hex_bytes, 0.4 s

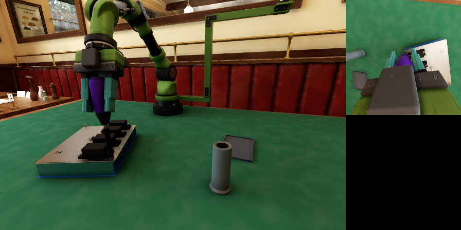R -169 95 369, -4 93 -37, -99 0 12, 41. Camera 283, -1 31 95, 100 4 0

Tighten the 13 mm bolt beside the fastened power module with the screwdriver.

800800800800800800FC9
